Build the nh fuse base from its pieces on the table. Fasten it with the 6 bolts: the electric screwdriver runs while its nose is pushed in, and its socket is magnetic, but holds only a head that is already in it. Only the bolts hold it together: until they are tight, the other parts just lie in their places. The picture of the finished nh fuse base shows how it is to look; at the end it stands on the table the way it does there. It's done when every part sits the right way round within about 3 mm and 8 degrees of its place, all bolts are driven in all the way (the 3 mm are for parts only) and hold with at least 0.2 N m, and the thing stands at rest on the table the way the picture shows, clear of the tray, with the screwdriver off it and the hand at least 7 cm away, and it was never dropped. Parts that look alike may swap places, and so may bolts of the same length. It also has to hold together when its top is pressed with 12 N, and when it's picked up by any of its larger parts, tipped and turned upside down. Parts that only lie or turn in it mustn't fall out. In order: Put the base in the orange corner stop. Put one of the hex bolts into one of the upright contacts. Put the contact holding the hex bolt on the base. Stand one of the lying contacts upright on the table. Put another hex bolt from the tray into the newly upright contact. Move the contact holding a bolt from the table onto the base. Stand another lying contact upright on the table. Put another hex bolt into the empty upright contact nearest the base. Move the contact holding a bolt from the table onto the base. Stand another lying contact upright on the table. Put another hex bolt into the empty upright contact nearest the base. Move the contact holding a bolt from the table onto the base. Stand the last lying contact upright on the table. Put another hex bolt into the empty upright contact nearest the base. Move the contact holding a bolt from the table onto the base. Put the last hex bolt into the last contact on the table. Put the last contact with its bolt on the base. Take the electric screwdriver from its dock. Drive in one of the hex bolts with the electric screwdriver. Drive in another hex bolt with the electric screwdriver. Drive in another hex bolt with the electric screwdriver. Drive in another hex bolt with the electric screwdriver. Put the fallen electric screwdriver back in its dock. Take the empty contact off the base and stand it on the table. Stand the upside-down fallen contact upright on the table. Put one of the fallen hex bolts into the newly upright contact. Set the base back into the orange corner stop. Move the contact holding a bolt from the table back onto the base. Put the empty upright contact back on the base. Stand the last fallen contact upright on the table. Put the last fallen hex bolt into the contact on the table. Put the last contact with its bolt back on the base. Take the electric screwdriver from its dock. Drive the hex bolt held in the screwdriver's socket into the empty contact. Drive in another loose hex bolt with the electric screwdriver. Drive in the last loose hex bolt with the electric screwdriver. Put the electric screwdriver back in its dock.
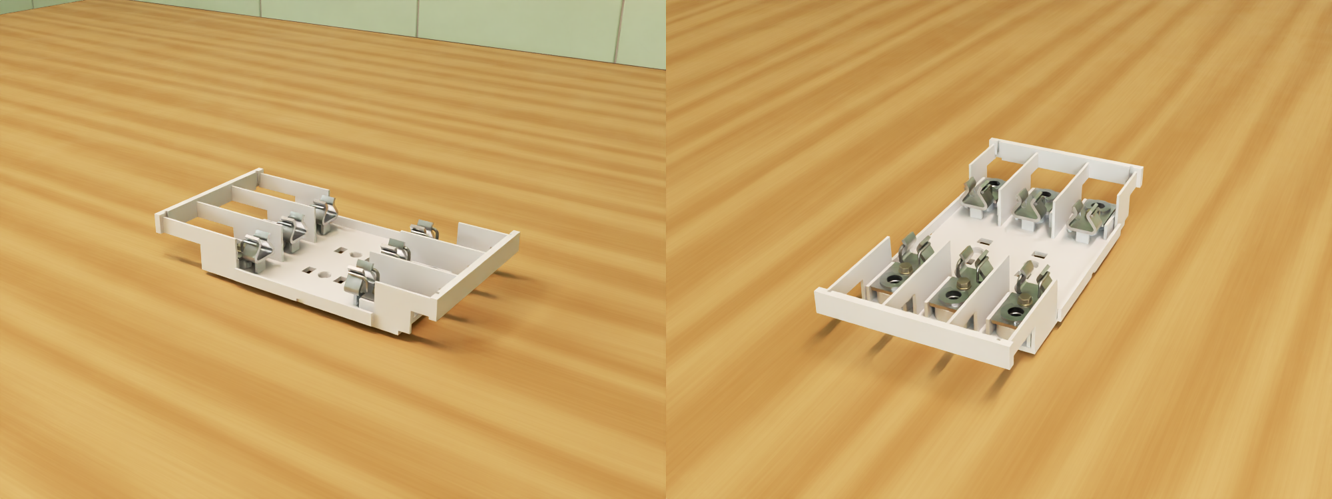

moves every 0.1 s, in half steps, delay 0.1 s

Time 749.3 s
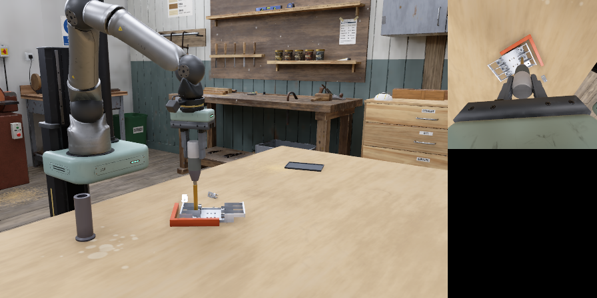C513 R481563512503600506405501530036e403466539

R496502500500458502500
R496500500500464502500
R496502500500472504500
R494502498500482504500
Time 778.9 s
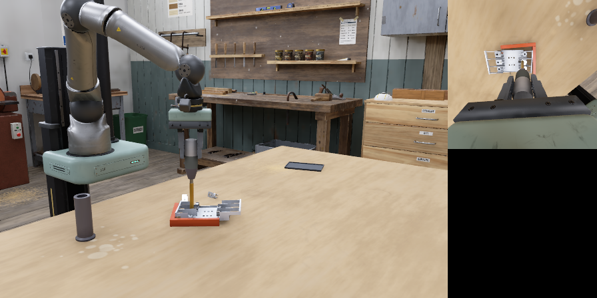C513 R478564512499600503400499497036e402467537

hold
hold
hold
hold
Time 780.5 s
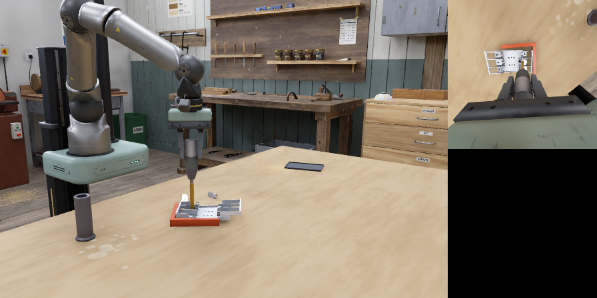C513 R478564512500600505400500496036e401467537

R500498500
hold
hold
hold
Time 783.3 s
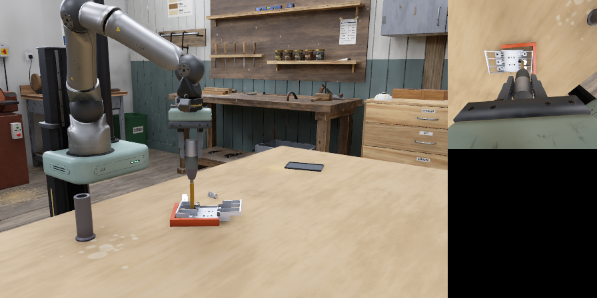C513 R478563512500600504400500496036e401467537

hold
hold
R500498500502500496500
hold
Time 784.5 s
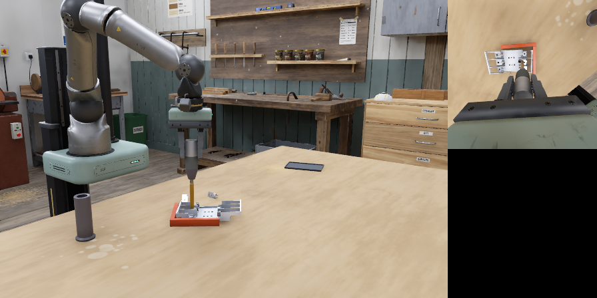C513 R478563512499600503400499496036e402467537

hold
hold
hold
hold
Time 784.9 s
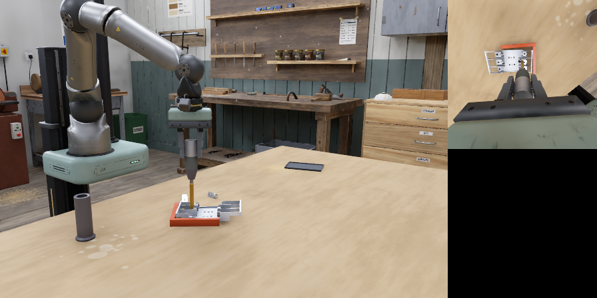C513 R478563512499600504400499496036e401467537

hold
hold
R500500502502500498500
hold
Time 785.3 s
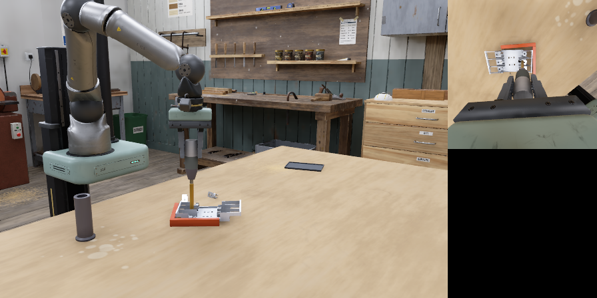C513 R478563512499600504400499496036e401467537

hold
hold
hold
hold
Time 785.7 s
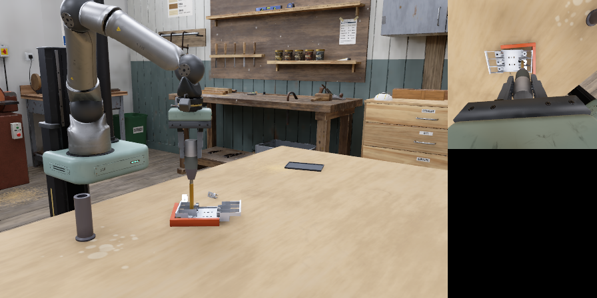C513 R478563512499600503400499496036e401467537

hold
hold
hold
hold
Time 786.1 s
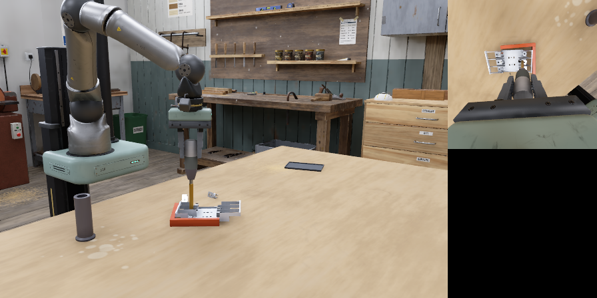C513 R478563512499600503400499496036e402467538

hold
hold
hold
hold
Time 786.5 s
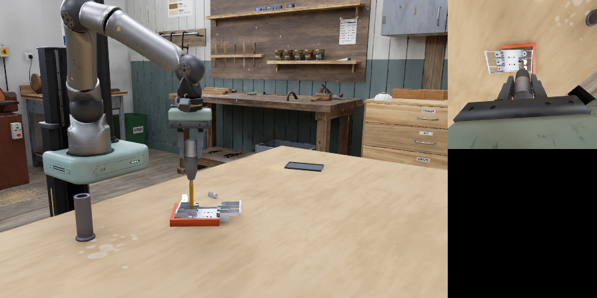C513 R478563512499600503400499496036e401467537

hold
hold
hold
hold
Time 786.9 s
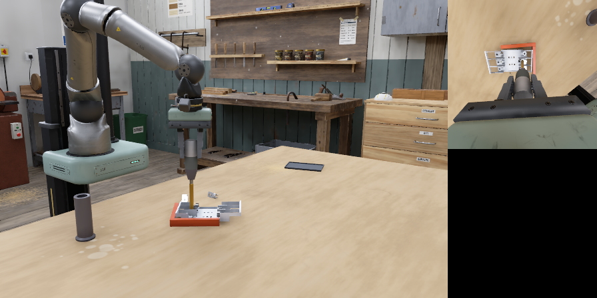C513 R478563512499600503400499496036e401467537

hold
R502498500
hold
hold
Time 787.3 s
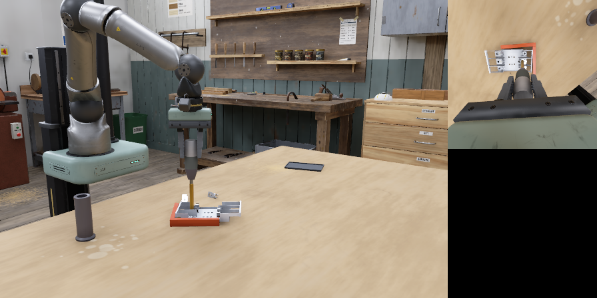C513 R478563512499600504400499496036e401467537

hold
hold
hold
hold
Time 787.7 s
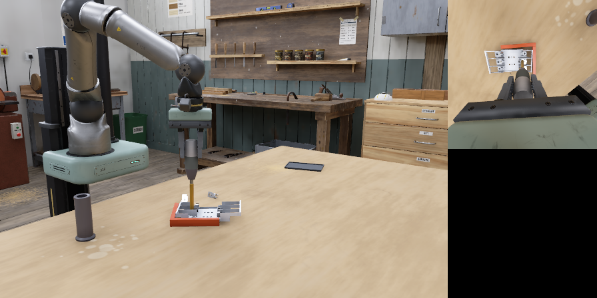C513 R478563512499600504400499496036e401467537

hold
hold
hold
hold
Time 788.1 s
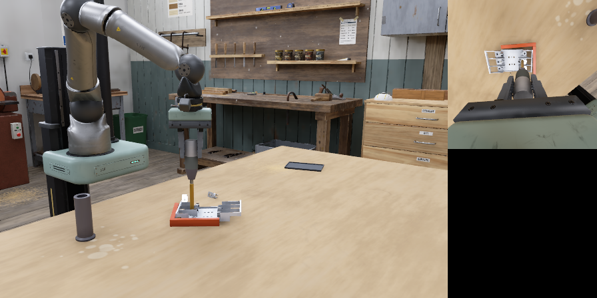C513 R478563512499600504400499496036e401467537

hold
R502500500
R504500500502500500500
R504500502500500502500
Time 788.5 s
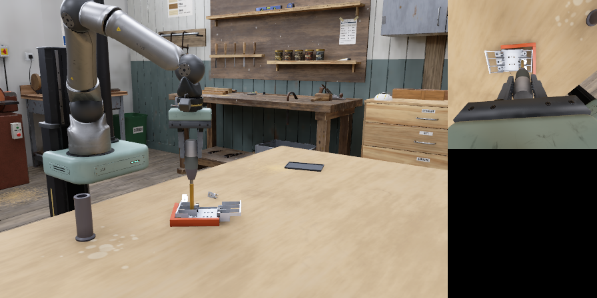C513 R478563512499600504400499496036e401467537

R504500502
R504502502500498500500
R504502500498498502500
R506502500498500502500
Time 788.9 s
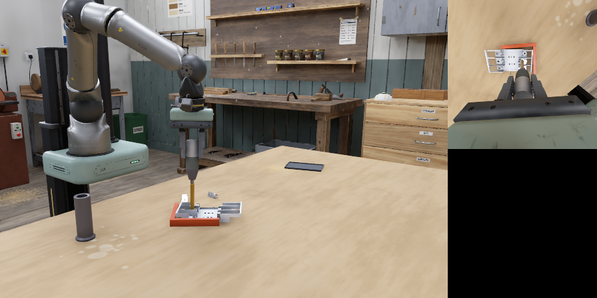C513 R479563512498600503400498496036e403468537

R504504500
R504504500500500500500
R502506500500500500500
hold
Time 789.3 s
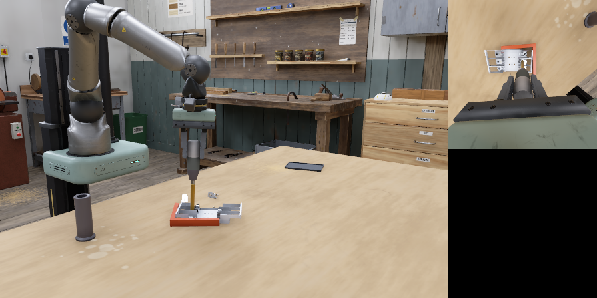C513 R480564512496600502400496496036e404468537

hold
hold
hold
hold
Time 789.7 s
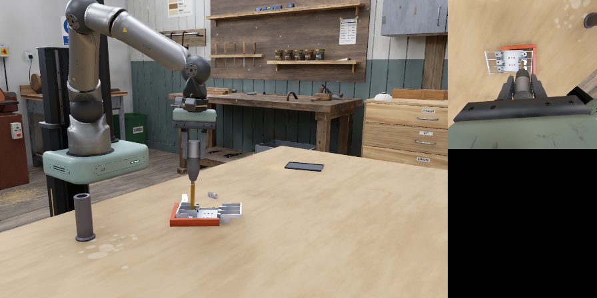C513 R480564511495600501400495496035e405468537

R500504502
hold
hold
hold
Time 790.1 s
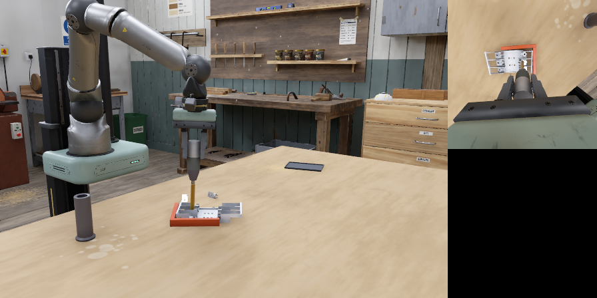C513 R480564511495600501400495496036e405468537

hold
hold
hold
hold
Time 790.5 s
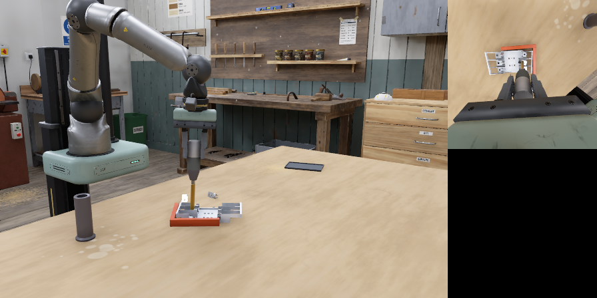C513 R480564511495600501400495496036e405468538

hold
hold
hold
hold
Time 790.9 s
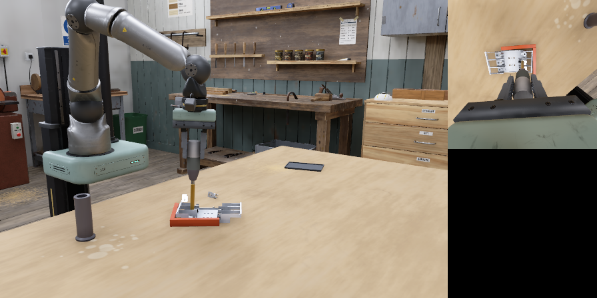C513 R480564511495600501400495496036e405468537

hold
hold
hold
hold
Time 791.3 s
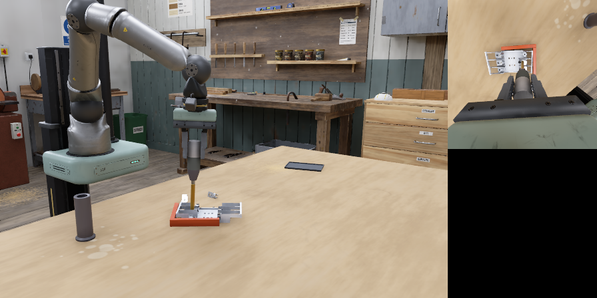C513 R480564511495600501400495496036e405468537

hold
hold
hold
hold
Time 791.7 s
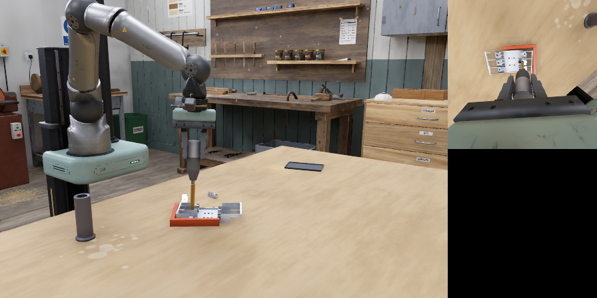C513 R480564511495600501400495496036e405468537

hold
hold
hold
hold
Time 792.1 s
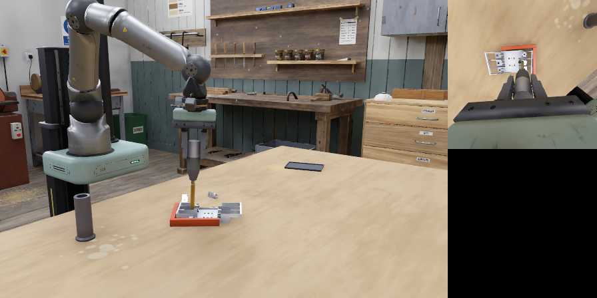C513 R480564511495600501400495496035e405468537

hold
hold
hold
hold
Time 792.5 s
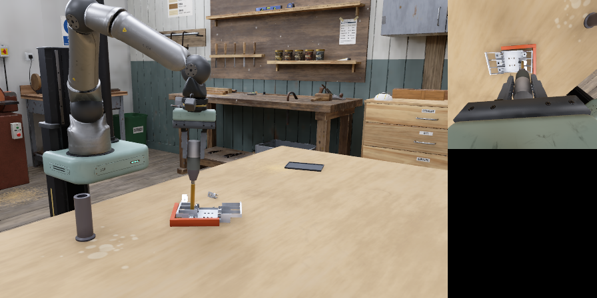C513 R480564511495600501400495496036e405468537

hold
hold
hold
hold
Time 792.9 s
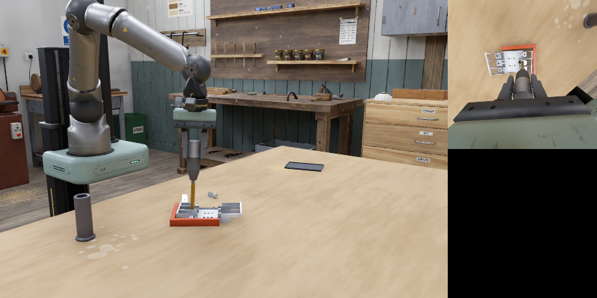C513 R480564512495600501400496496035e405468537

hold
hold
hold
hold
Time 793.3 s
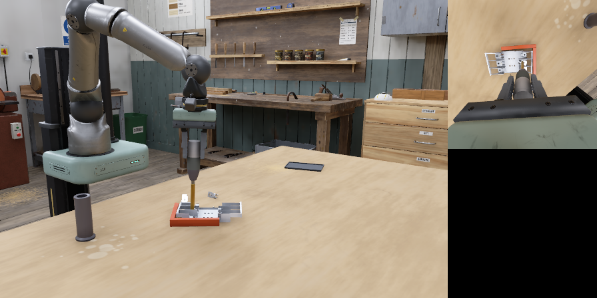C513 R480564511495600501400496496036e405468537

hold
hold
hold
hold
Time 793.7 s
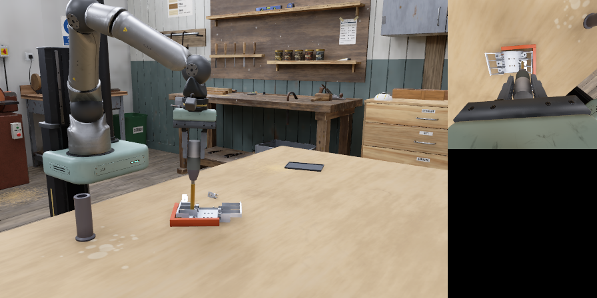C513 R480564511495600501400495496036e405468538

hold
hold
hold
hold
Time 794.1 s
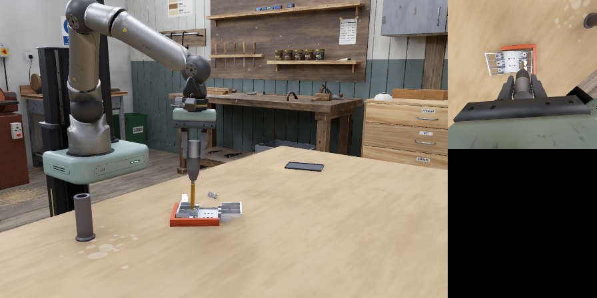C513 R480564511495600501400495496036e405468537

R500506502502500498509
R500504502502500498509
hold
R502504500500500500500
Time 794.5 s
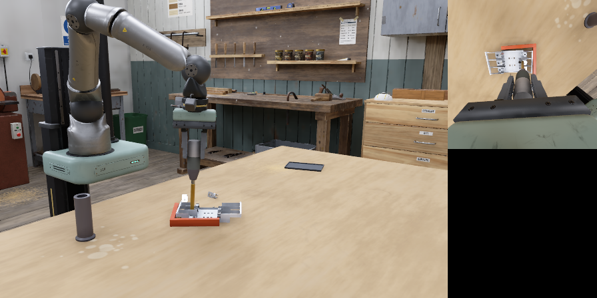C513 R480564512495600502400495496036e405468537

hold
R500500500
R498500500500500498509
hold
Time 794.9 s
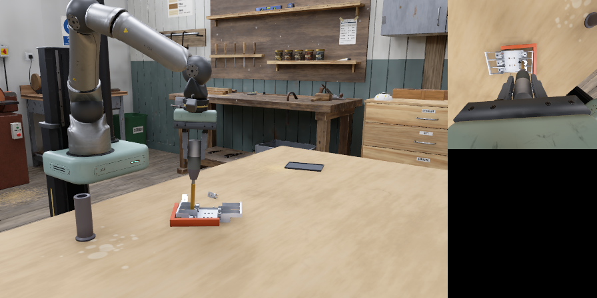C513 R480564512495600502400495496036e405468537

hold
hold
R500498500
hold
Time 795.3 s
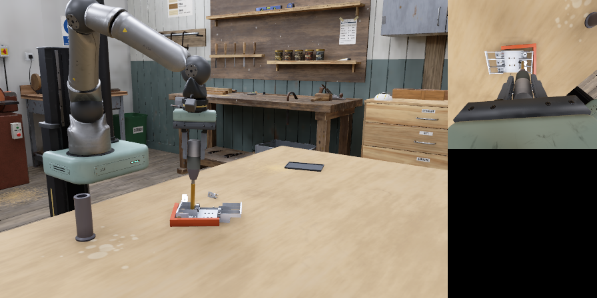C513 R480564512496600502400496496036e405468537

R500500500
hold
R500498500
hold
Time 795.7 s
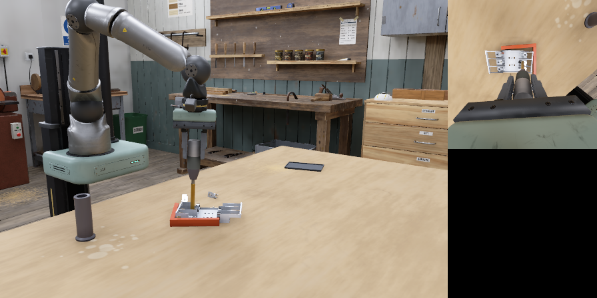C513 R480564512496600502400496496036e405468537

hold
hold
R502502500
hold
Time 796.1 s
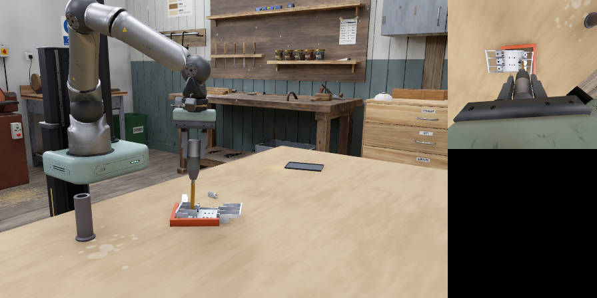C513 R480564512496600502400496496036e405468537

hold
hold
hold
R500498500
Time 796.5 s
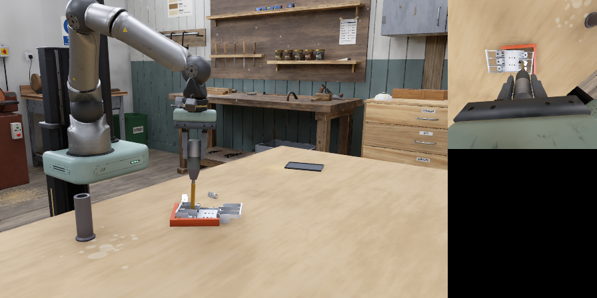C513 R480564512495600501400496496036e405468537

R500500500
hold
R500500500
hold
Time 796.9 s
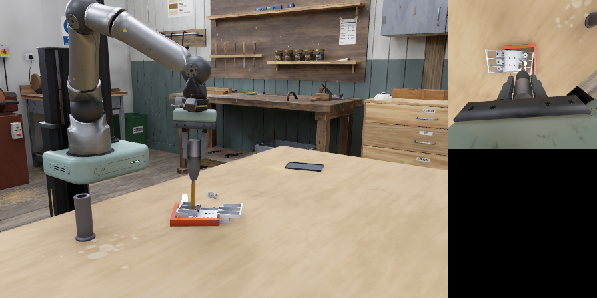C513 R480564512496600502400496496035e405468537

R500500500500500500497
R498502500500500500496
R500500500500500500509
hold
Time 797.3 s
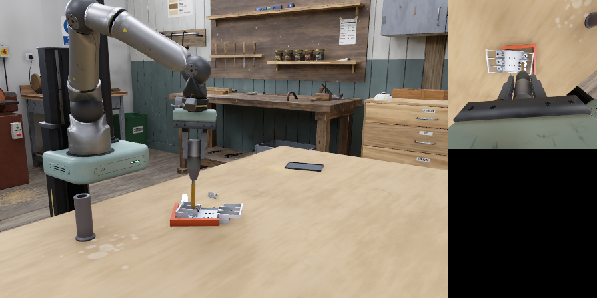C513 R480564512496600501400496496035e405468537

hold
R498500500500500500497
R498502500500500500496
hold
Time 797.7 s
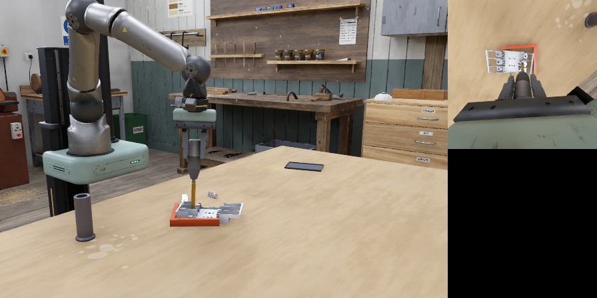C513 R480564512496600501400496496032e405468537

R500500500
hold
R500500500500500500497
hold
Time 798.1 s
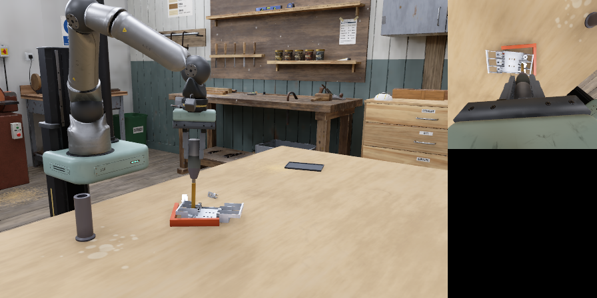C513 R480564512496600501400496496027e405468537

R500500500500500500497
hold
R500500500500500500497
hold
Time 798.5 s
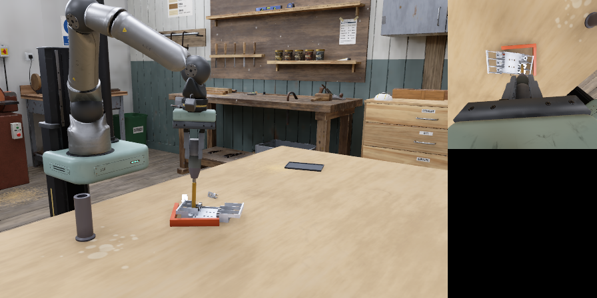C513 R480564512496600501400496496024e405468537

R500500500500500500497
hold
R500500500500500500497
R500502500
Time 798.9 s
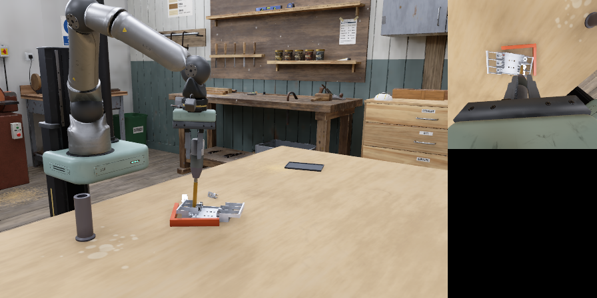C513 R480564512496600501400496496018e405468537

R500508502500500500497
R500514504498500500500
R498516506496500500497
R498514508
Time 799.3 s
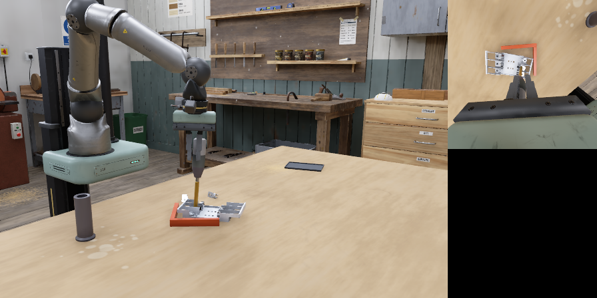C513 R480566512496600501400496496012e405468537

R498514506498500500497
R500516504496500500500
R500516506
R500512506
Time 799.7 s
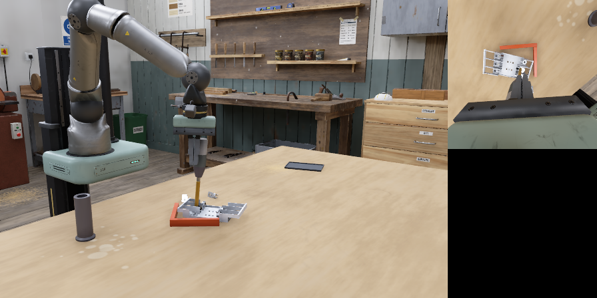C513 R480569513496600498400496496001e406468538

R498510502498500500500
R498506502
hold
hold
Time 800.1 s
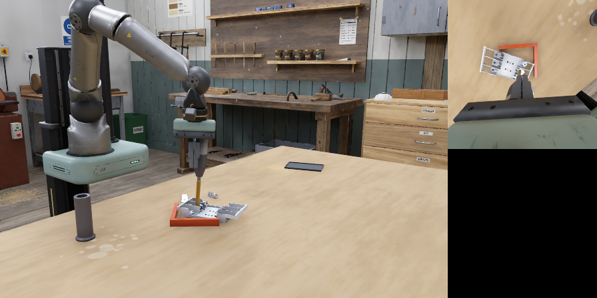C513 R480571514496600497400495496001e407468538

hold
hold
hold
hold
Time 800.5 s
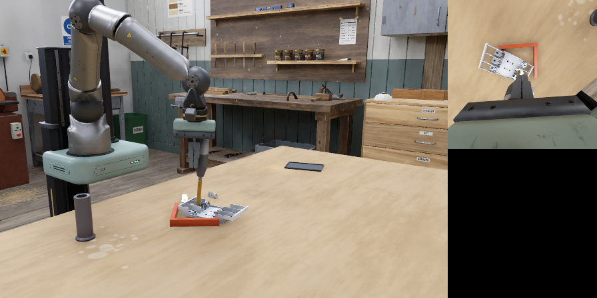C513 R480571514495600497400495496001e407468538

hold
hold
hold
hold
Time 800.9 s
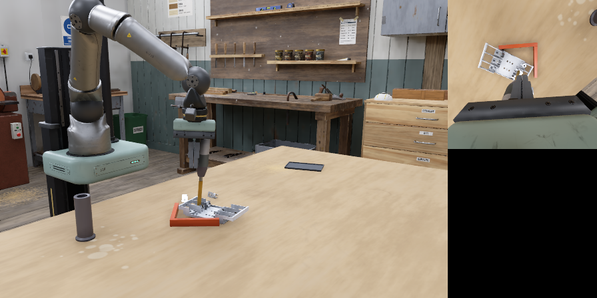C513 R480571514496600497400495496001e407468538

hold
hold
hold
hold
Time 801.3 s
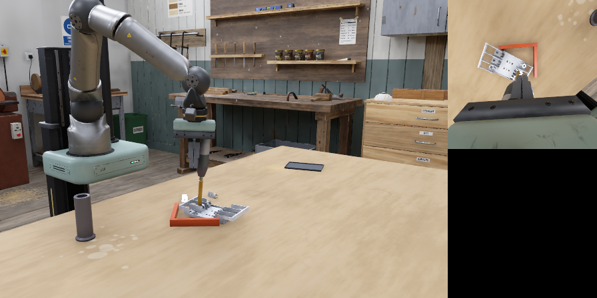C513 R480571514496600497400495496001e407468538

hold
hold
hold
hold
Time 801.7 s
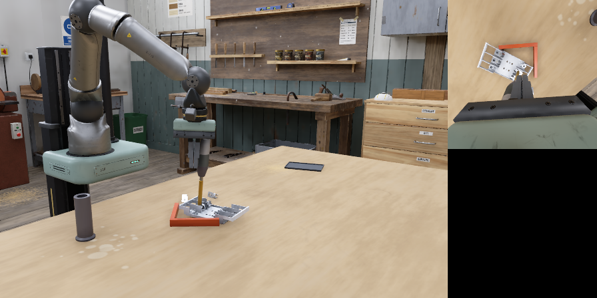C513 R480571514495600497400495496001e407468538

hold
hold
hold
hold
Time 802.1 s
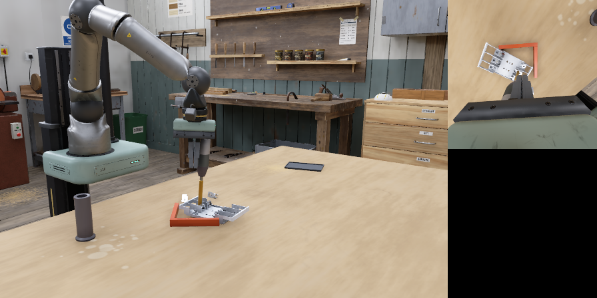C513 R480571514495600497400495496001e407468538

hold
hold
hold
hold
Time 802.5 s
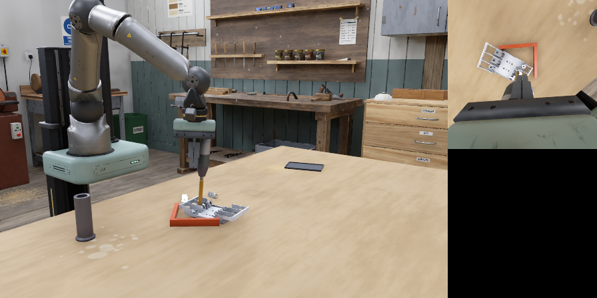C513 R480571514495600497400495496001e407468538

hold
hold
hold
hold
